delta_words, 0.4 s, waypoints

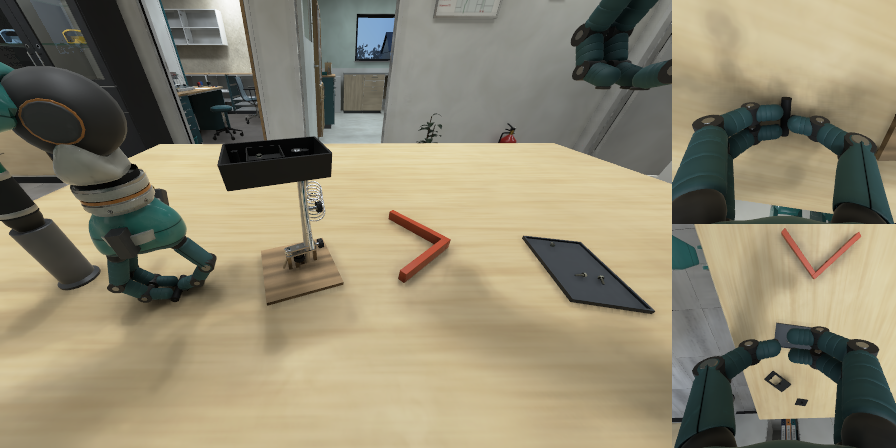R 255 16 229, 2 100 -1, 1 1 100, 6, tips 0 -12 129, 12 11 131, -12 11 131. L -233 270 215, 0 100 0, 97 0 24, 4, tips 0 12 130, 12 -9 131, -12 -9 131. Base. Head 0 35. Camera 273, 0 57 82, 100 0 0

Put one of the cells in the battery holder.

R right 0 open 1i500500500m500500500 L up 6 cw 1 close 4t500495497i500504498m500503498 B500500500
